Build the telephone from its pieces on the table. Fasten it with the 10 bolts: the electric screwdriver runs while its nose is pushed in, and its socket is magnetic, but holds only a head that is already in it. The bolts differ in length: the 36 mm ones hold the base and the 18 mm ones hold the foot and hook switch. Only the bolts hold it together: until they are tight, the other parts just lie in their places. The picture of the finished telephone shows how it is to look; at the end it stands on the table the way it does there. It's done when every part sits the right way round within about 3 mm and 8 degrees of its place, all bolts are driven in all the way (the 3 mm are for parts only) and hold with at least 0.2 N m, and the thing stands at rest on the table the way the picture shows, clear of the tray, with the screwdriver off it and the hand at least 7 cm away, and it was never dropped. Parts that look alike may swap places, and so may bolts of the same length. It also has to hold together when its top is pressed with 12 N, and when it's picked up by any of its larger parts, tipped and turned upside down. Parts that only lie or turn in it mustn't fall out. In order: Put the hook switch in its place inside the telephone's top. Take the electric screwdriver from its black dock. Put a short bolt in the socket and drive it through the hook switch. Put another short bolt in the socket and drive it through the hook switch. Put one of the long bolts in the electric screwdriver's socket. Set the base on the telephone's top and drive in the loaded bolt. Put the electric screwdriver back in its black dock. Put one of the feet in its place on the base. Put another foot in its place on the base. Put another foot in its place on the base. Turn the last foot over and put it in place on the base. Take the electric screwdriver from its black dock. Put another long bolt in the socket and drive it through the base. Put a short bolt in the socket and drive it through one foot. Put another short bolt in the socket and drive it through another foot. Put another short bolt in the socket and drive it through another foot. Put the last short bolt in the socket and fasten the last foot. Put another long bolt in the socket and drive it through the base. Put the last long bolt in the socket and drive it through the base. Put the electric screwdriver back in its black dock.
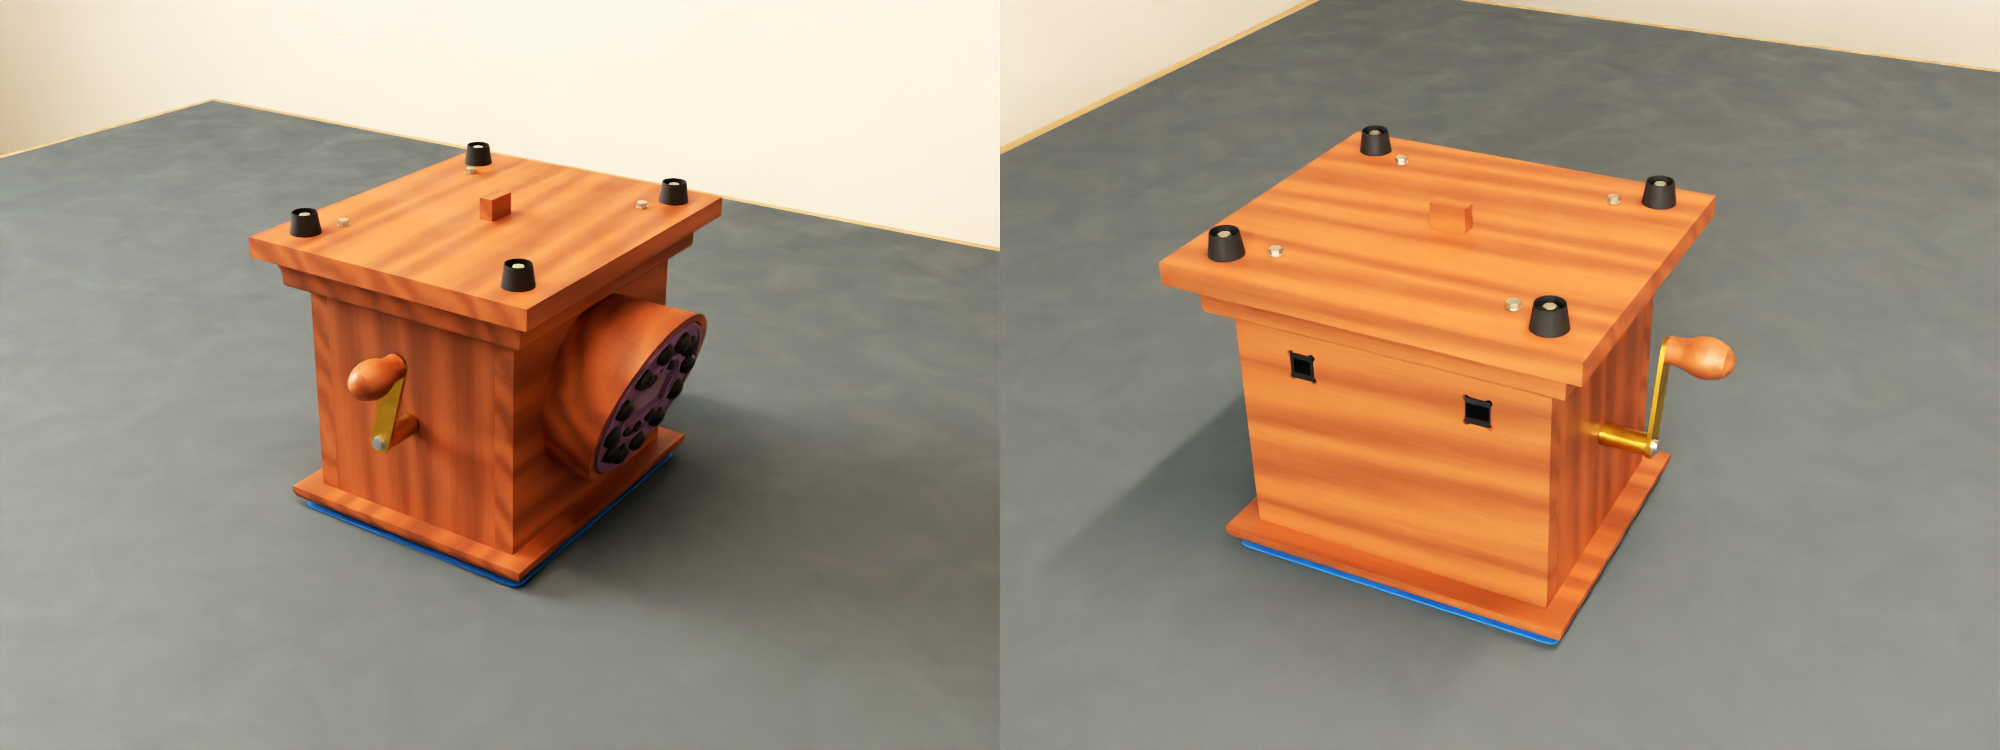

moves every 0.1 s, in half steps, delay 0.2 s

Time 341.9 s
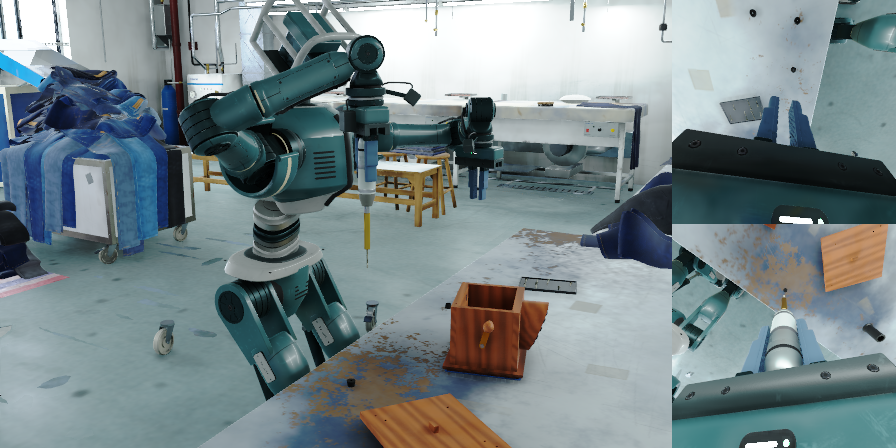C514 R511556559498600500531500405031e443531558 L585591680501600500426501567014e587559752

B500470500
B500469500
B500467500
B499465500
B499463500
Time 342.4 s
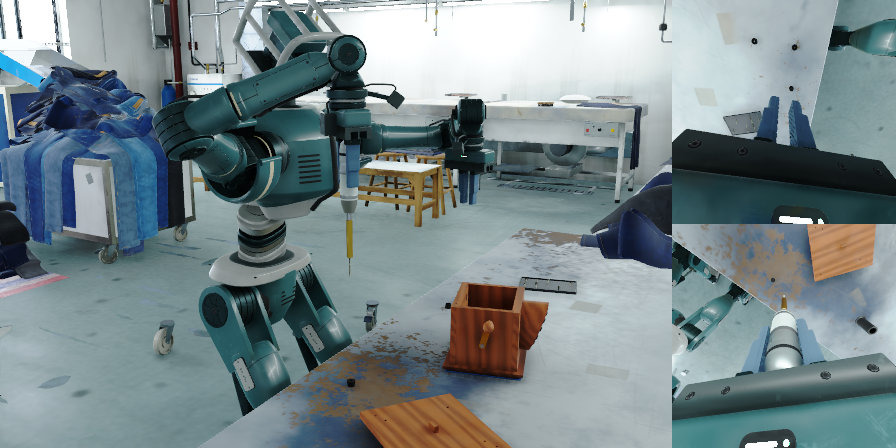C514 R503556546498600500531500405031e435531545 L577591667501600500426501567014e579559739

B499463500
B500462500
B500462500
B499460500
B499459500
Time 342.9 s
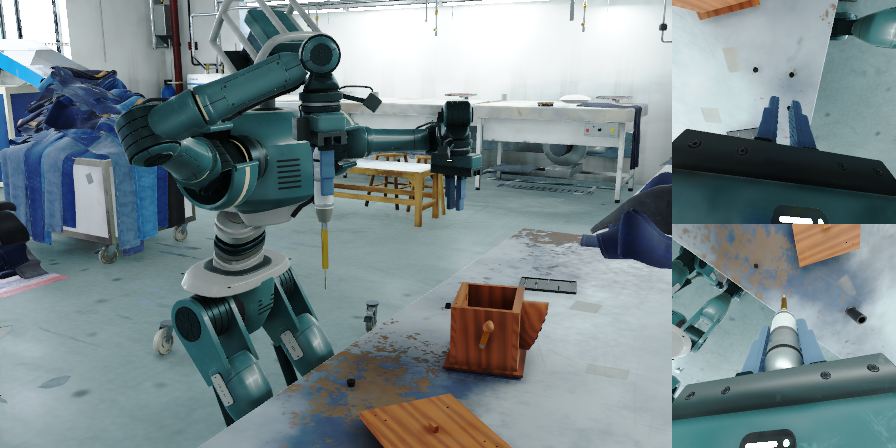C514 R492556530498600500531500405031e425531529 L566591651501600500426501567014e569559723

B499459500
B500459500
B500458500
B500458500
B499458500
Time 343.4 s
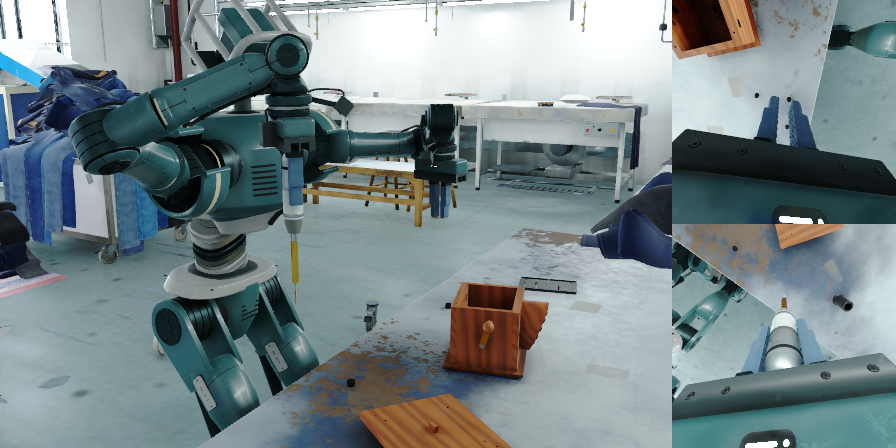C514 R481556511498600500531500405031e413531511 L554591633501600500426501567014e557559705

B499459500
B499459500
B499459500
B499458500
B500459500
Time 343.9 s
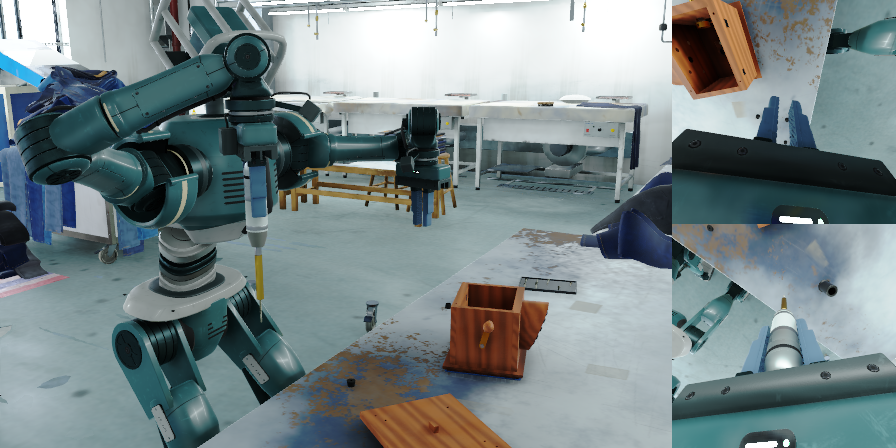C514 R469556493498600500531500405031e402531493 L542591614501600500426501567014e545559686

B500460500
B500460501
B499461501
B499463500
B499464499
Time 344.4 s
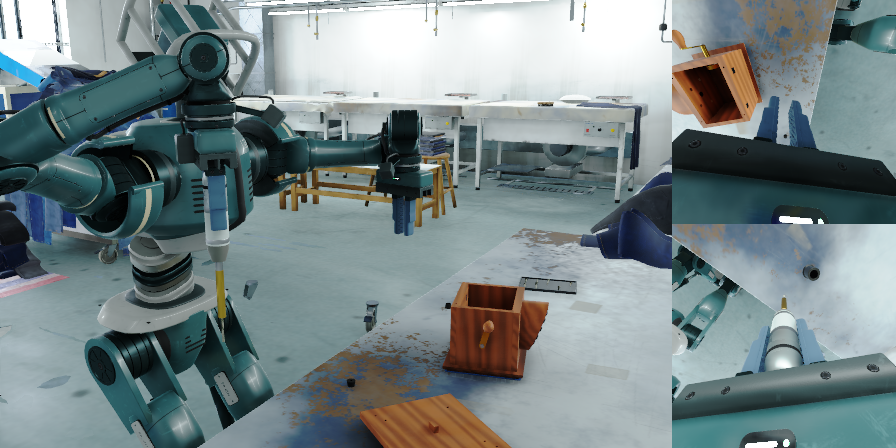C514 R458556475498600500531500405031e390531474 L531591596501600500425501567014e534559668

B500466500
B500467500
B500468500
B499469500
B499470500
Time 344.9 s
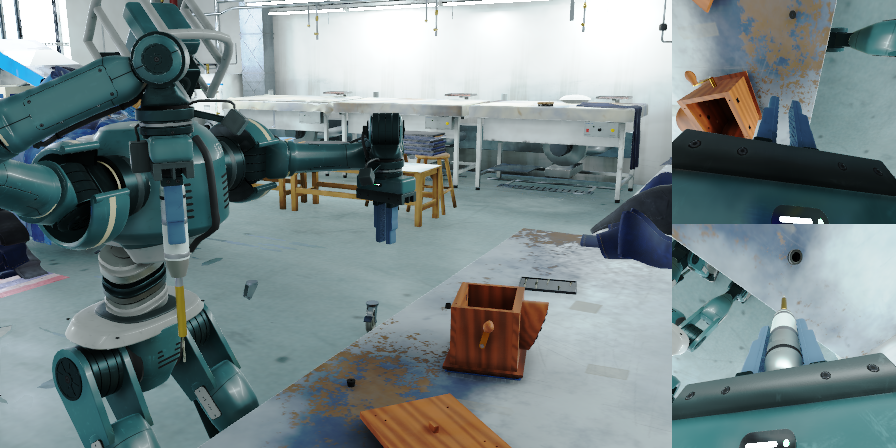C514 R448556460498600500531501405031e380531459 L521591581501600500426501567014e524559653

B499473500
B500475500
B500477500
B500478500
B500480500
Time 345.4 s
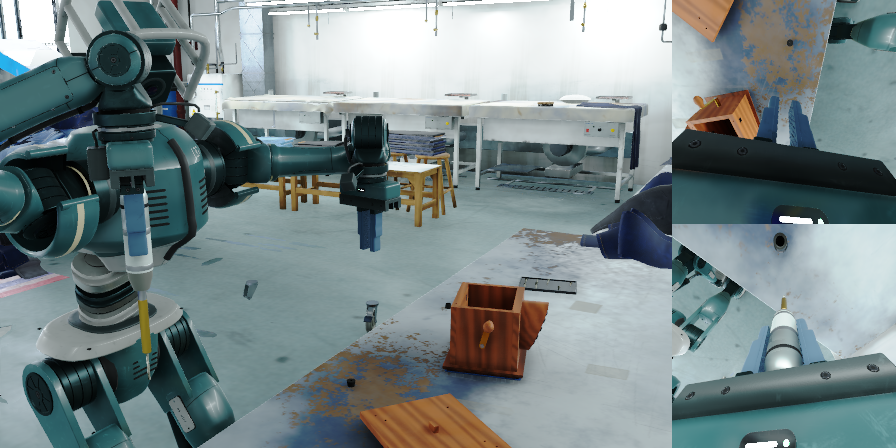C514 R440556447498600500531500405031e372531446 L513591569501600500426501567014e515559640

B500482500
B500485500
B499487500
B499489500
B500491500
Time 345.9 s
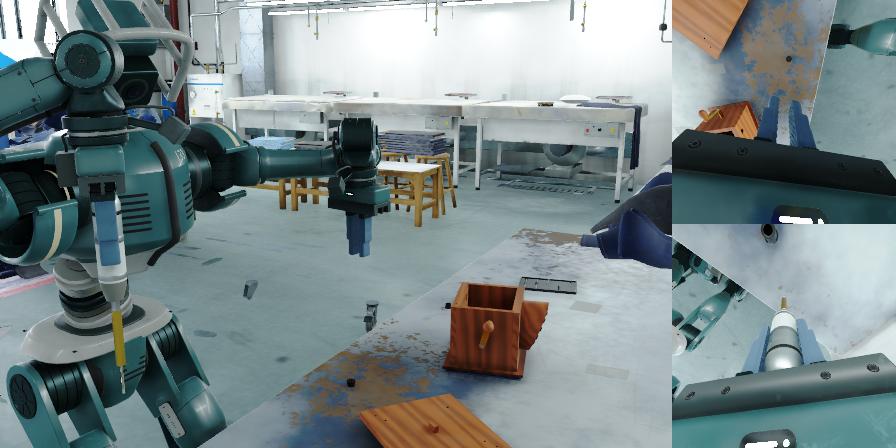C514 R435556439498600500531501405031e367531438 L508591561501600500426501567014e510559631

B500493500
B500495500
hold
hold
hold
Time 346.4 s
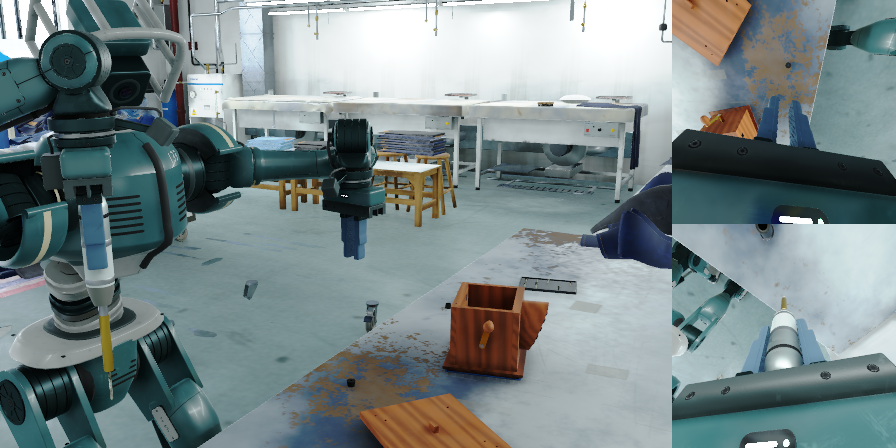C514 R432556436498600500531500405031e364531434 L506591557501600500426501567014e507559628

hold
hold
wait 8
E512500
E538500
E570499
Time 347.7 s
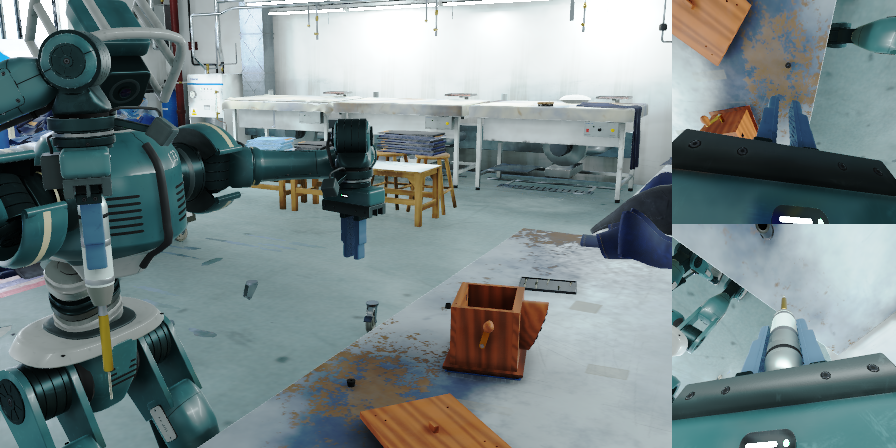C514 R433556436498600500531500405031e364531434 L506591557501600500426501567014e507559628

E592499
E594499
E573499
hold
hold
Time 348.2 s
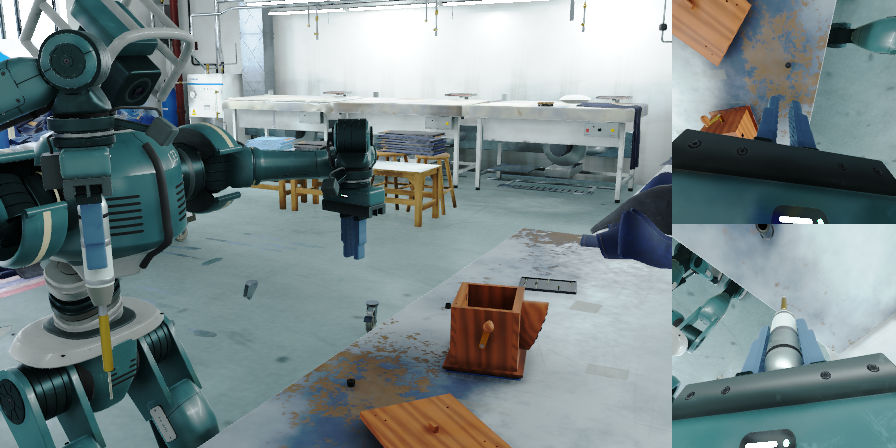C514 R433556436498600500531500405031e364531434 L506591557501600500426501567014e507559628

hold
hold
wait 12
L500500500500500500510
L502504495500496500500
L508508487500492500500e503494490
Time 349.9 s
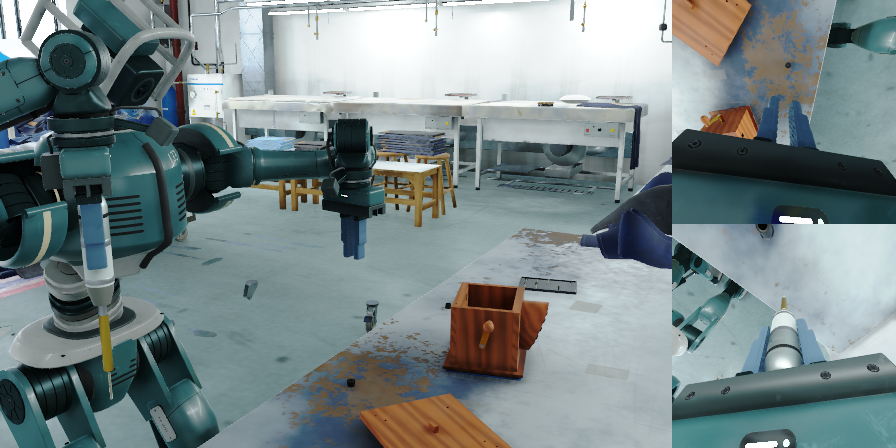C514 R433556436498600500531500405031e364531434 L506591557501600500426501567014e507559628

L515518471500484500500e507488478
L523528456500476500500
L532540440500466500500
L539546429500458500500
L542554421500452500500
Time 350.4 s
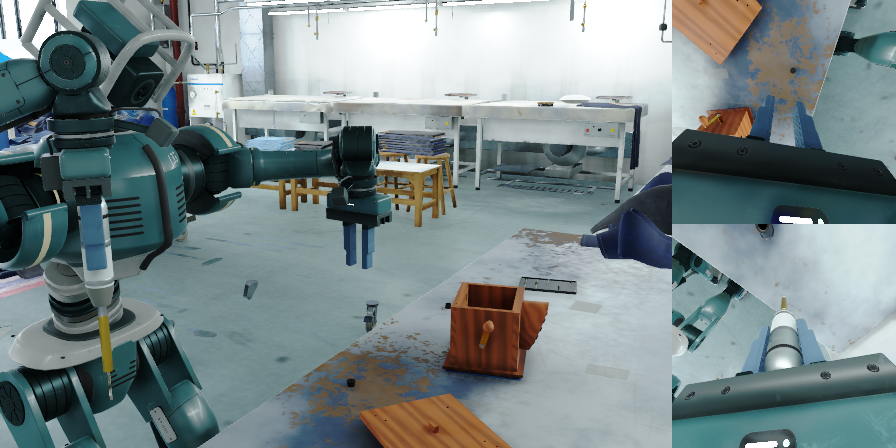C514 R432556436498600500531501405031e364532434 L509595552501600500419501558024e509558623

L542554420499452498500
L544558419497452499500
L547558422497452499500
L547554424499452498500
L545552423499454498500
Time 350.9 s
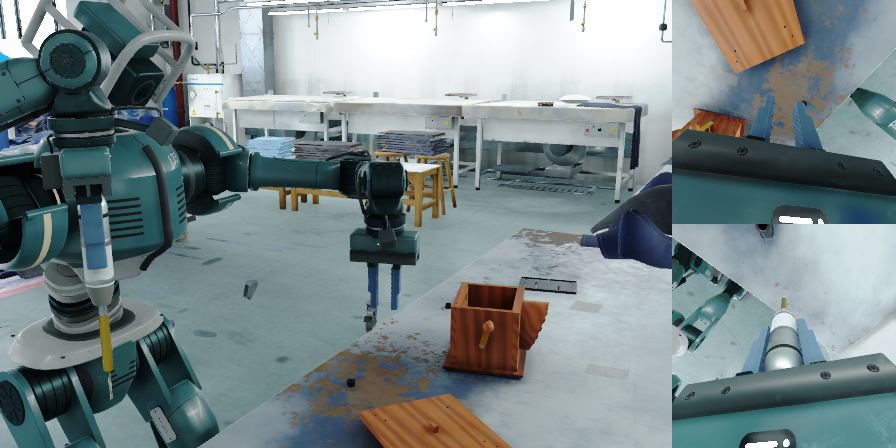C514 R433556436498600500531500405031e364532434 L519608531500600501402500521024e511564604

L541552424499456498500
L541556428499458498500
L536558439499464498500
L529558450497470499500
L520554466497480499500
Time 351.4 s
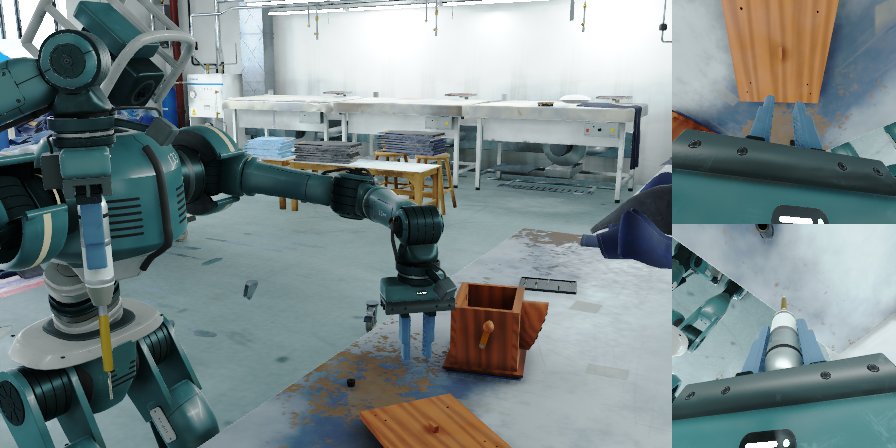C514 R433556436498600500531500405031e364532434 L530622511500600502402501480024e507568582

L512548479499490498500
L505536490499496498500
L502522495
L502512499
hold
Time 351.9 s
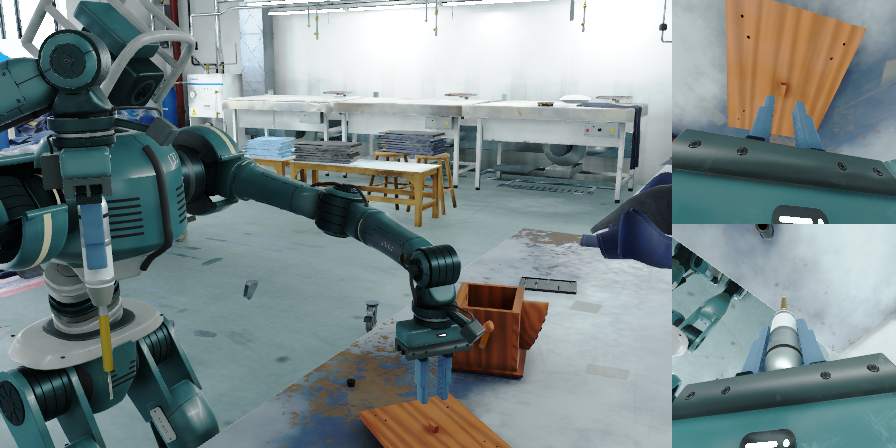C514 R433556436498600500531500405031e364532434 L535635503500600501406501465024e501573568

hold
hold
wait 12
L500502500
L501510502
L503520501
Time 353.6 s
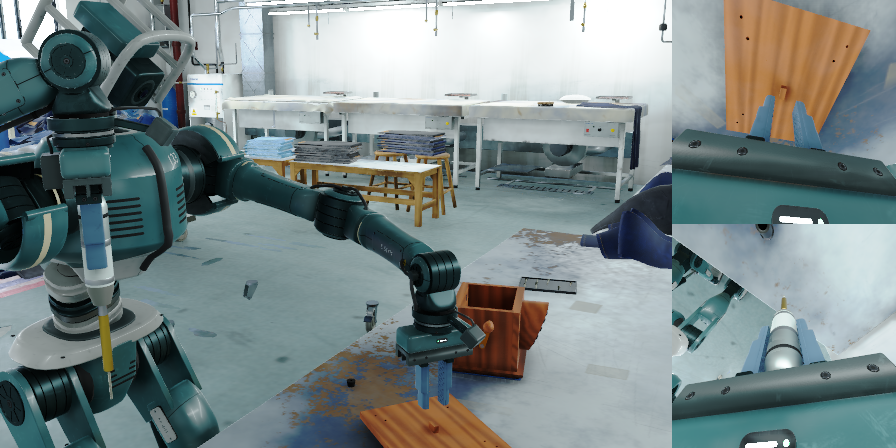C514 R433556436498600500531500405031e364532434 L535636503501600501406501465024e500573568

L504528501
L504534501
L503534501
L501530502
L500524500
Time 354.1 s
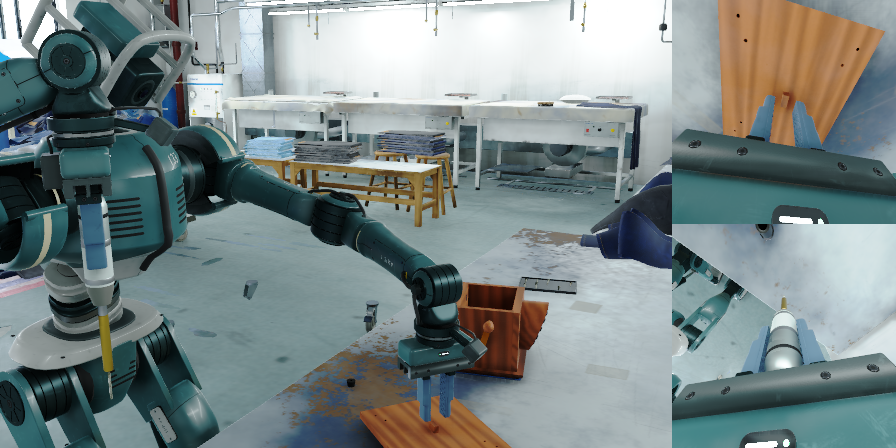C514 R433556436498600500531500405031e364532434 L536643503501600501406501465024e499576567

L498518501
L500510500
L500504500
hold
hold
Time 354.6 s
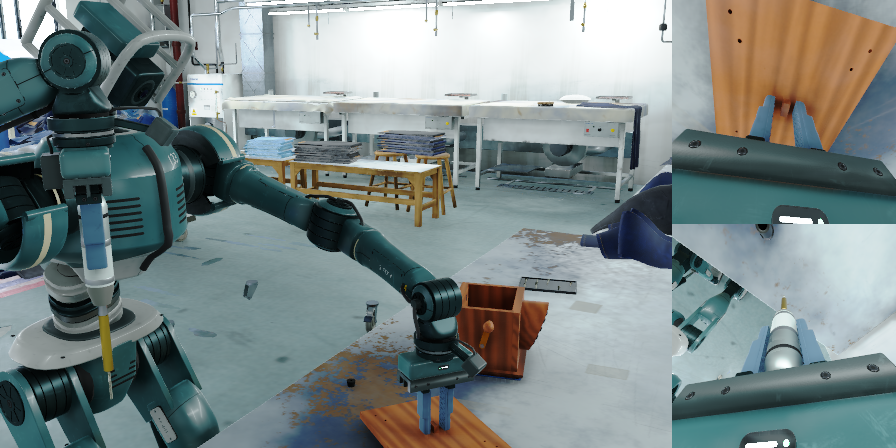C514 R433556436498600500531500405031e364532434 L536648503501600501406501465024e497578565

hold
hold
hold
L500498500500500500476
hold
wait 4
